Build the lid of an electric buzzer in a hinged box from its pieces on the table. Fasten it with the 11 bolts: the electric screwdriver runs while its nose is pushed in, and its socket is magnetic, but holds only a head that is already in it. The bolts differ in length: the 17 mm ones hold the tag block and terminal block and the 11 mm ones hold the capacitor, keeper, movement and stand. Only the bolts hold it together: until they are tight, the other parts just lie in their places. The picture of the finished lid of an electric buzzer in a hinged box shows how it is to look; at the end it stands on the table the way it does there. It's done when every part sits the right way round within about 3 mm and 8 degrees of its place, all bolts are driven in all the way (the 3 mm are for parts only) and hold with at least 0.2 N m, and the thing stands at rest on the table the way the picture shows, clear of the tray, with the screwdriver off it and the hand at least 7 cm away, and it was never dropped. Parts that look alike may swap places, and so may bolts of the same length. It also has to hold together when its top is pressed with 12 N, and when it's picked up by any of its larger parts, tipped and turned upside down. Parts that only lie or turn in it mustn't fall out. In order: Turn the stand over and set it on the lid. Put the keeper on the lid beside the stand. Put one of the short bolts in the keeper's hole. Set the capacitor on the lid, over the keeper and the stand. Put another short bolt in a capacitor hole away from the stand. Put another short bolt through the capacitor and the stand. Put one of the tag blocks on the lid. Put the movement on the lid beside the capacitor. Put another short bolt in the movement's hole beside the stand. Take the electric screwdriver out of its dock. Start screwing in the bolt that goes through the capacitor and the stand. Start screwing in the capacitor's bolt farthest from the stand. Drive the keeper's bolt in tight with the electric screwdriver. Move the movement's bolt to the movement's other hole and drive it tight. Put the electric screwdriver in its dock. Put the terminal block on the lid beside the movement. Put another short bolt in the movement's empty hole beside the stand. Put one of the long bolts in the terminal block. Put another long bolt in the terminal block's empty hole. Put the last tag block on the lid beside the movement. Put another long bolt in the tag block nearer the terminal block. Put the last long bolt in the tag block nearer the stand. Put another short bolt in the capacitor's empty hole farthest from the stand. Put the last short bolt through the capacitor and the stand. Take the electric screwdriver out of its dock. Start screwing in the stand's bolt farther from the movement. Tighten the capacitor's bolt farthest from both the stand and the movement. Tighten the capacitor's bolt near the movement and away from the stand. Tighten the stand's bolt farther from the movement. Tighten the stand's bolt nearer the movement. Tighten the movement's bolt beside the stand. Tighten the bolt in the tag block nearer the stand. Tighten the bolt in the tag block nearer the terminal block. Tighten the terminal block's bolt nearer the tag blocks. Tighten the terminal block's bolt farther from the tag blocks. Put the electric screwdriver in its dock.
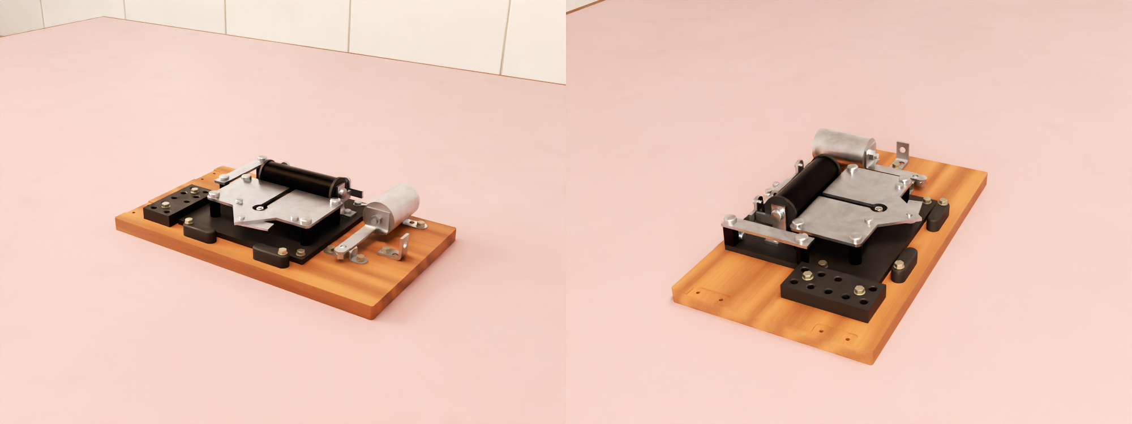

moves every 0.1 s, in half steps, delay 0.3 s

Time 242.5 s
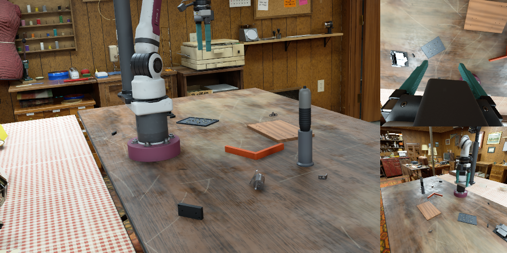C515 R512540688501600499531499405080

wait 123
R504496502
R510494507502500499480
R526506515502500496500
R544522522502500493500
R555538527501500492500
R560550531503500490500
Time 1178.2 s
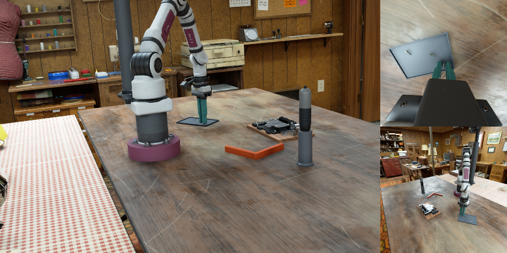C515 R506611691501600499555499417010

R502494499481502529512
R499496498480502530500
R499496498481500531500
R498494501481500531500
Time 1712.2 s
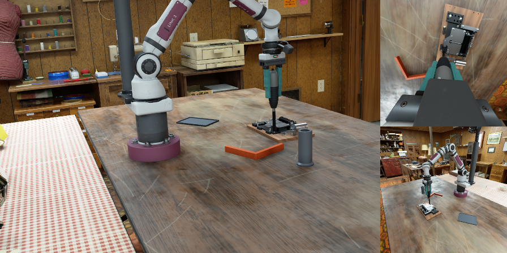C515 R567579632502600499591499542032

hold
hold
R500506500
R499508498
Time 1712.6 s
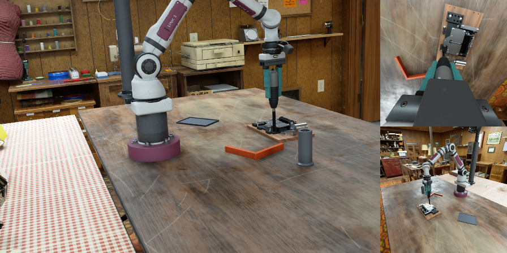C515 R567579632502600499591499542032

hold
hold
R500506500
hold
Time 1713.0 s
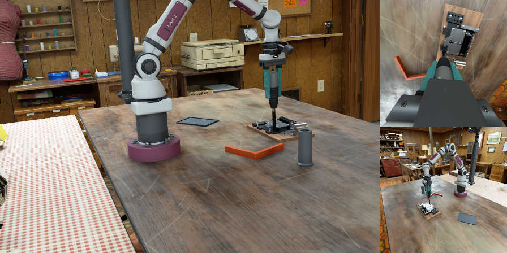C515 R566579632502600500591499542032

R500506500
hold
R500506500
hold
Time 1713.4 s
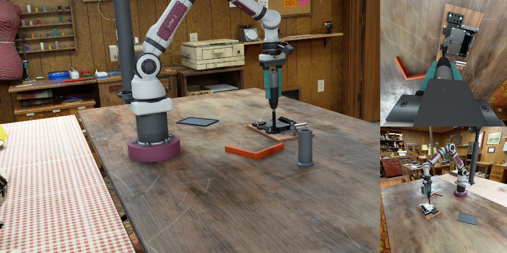C515 R567579632502600500591499542032

R502508499
hold
hold
R500506500
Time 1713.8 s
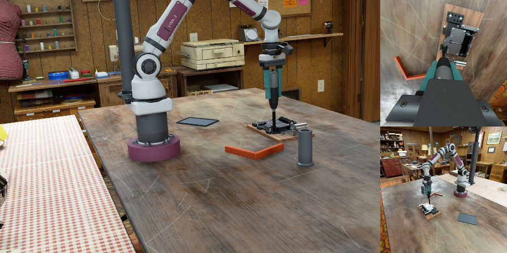C515 R567579632502600499591499542032

hold
R500508500
hold
hold
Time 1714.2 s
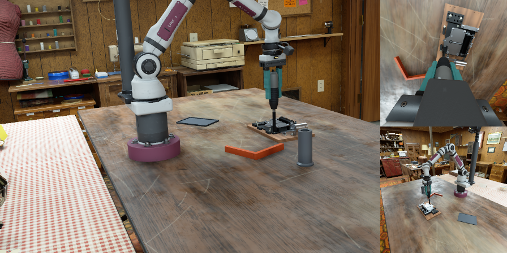C515 R567579632501600500591499542032

R500508500
hold
R500508500
hold
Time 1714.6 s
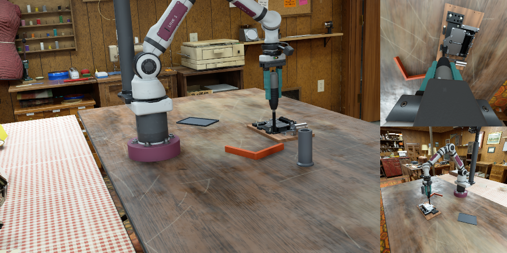C515 R567580632501600500591499542032

R501508502
hold
R500508500
hold
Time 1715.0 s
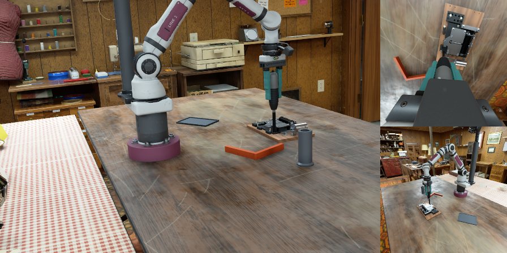C515 R567580632501600499591499542032

hold
hold
hold
hold
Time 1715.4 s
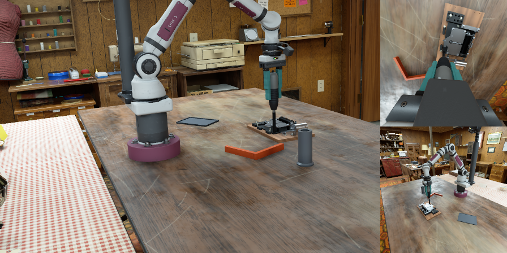C515 R567580632501600499591499542032

hold
hold
hold
hold
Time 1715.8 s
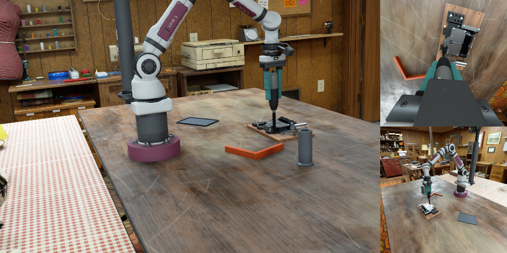C515 R567580632501600499590499543032

hold
hold
hold
hold
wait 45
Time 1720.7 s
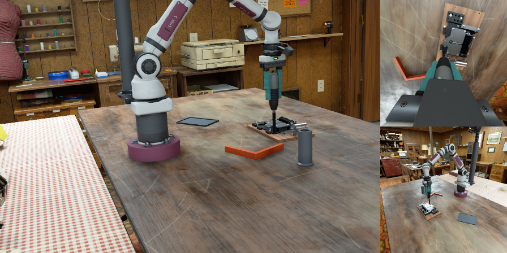C515 R567580632501600499591499542032

hold
hold
hold
hold
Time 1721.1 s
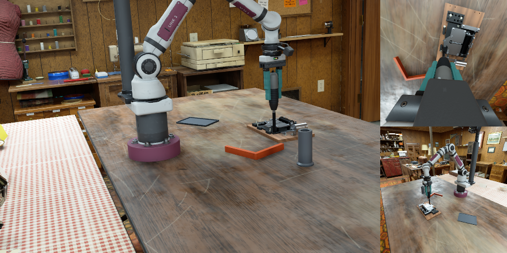C515 R567580632501600499591499542032

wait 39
R500504500
R501500502
R501496502
R500496500500496500500
R502496499502494499500
hold
R501494502
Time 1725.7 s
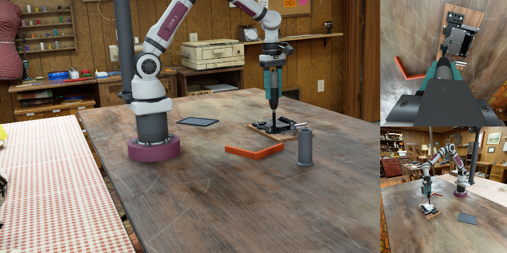C515 R567579632501600499591499542032

R500492503
R500486503
R498472501
R495466504
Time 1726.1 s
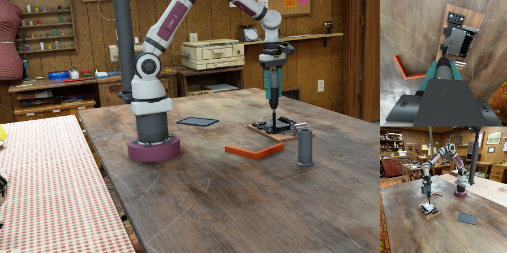C515 R567579632501600499590499544032

R493476510498504501500
R492490513498506501500
R496504508
R500508503
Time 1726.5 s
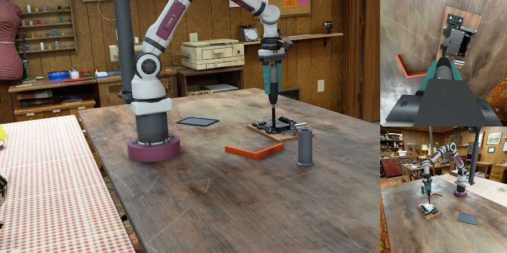C515 R566574633502600500590498544032

hold
R500500500
hold
hold
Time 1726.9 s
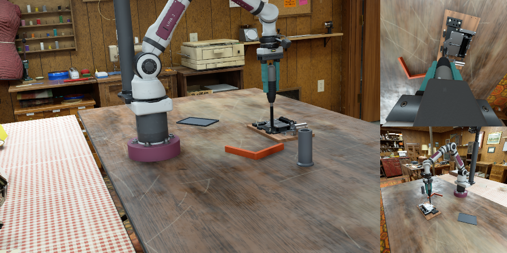C515 R565574634501600499591499542032

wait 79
R499498498
R492496493
R487496489
R490500493
R496502498
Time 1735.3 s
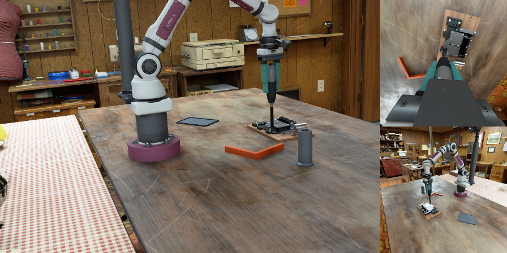C515 R565575634501600499591499542032

R499502498
R499502498
hold
R500502500
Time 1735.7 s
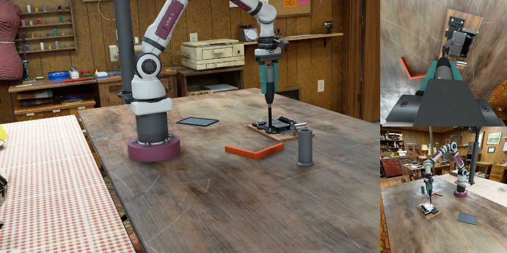C515 R563575633501600499591499542032

R501502502
R500502500
R499500498
R498500497
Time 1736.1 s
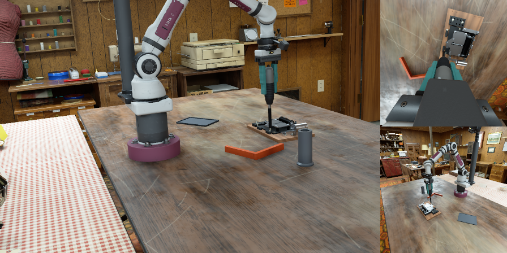C515 R563575633501600499591499542032

hold
hold
R500502500
hold
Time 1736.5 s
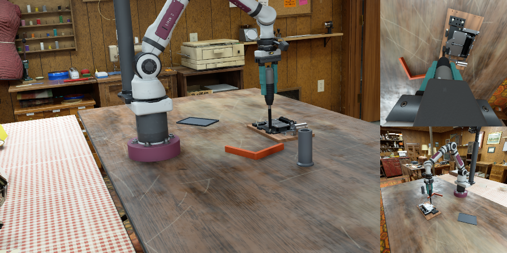C515 R563576633502600499591499542032

R500502500
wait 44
R500504500
R497506500
hold
hold
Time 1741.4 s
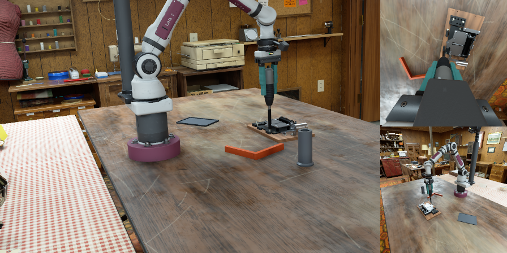C515 R563576632501600499591499542032

R500506500
hold
hold
hold
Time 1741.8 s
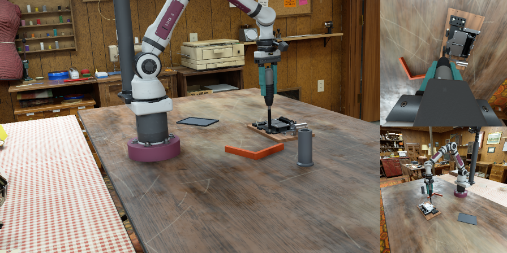C515 R563576632502600499591499542032

hold
hold
hold
hold
